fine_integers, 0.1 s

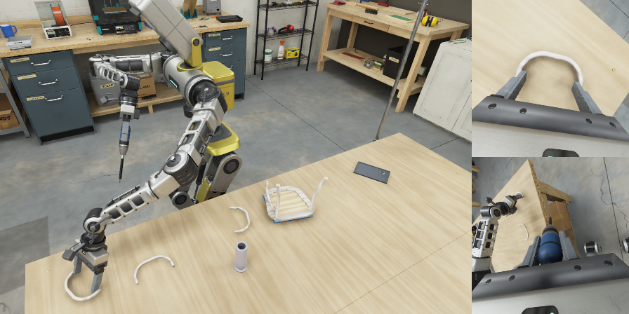R 351 74 262, 36 44 -82, -7 -86 -50, 35. L 599 430 21, 40 17 -90, 39 -92 0, 90. Base. Camera 465 1120 907, -40 -69 -60, -87 49 2
35120,7355,26194,-25911,2233,-4633,3460,59884,42998,2050,-29210,-5873,-6632,9044,0,0,0

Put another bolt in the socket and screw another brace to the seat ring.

35088,7327,26294,-25866,2227,-4672,2484,59901,42849,4924,-29464,-5950,-6116,9835,-4,-2,-1
